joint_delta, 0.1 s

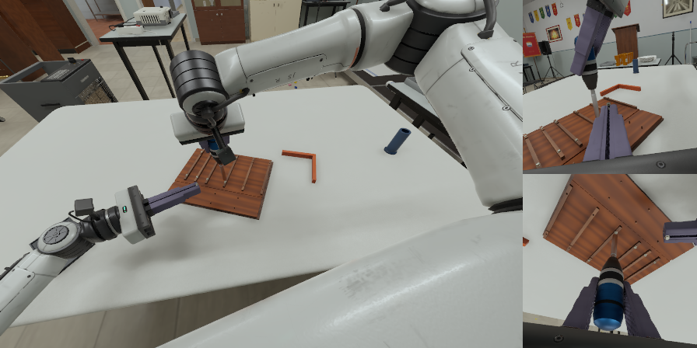R joints 108 19 -103 105 -108 78 -89, 531 -34 174, 54 -1 -84, 2 100 0, 37. L joints 20 48 -39 104 128 -39 99, 459 50 105, 26 -96 -13, -96 -26 1, 2. Torso joints 288. Base. Head -20 50. Camera 143 -26 492, 60 -22 -77, -34 -94 0

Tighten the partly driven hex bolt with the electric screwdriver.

R497499498502496499504490 L500500500500500500499498 B500500500
